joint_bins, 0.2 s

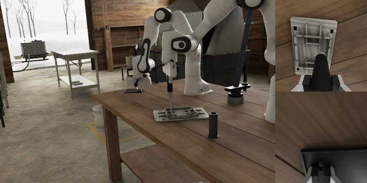R joints -46 24 -1 147 3 9 82, 355 -680 16, 0 0 -100, 75 -66 0, 9. L joints 24 15 24 120 -11 44 35, 457 -70 207, 4 -1 -100, -34 -94 0, 31. Camera 1281 1202 523, -42 -87 -24, -89 45 -6

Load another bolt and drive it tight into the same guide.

128 128 128 128 128 128 128 30 128 127 128 128 129 129 127 1
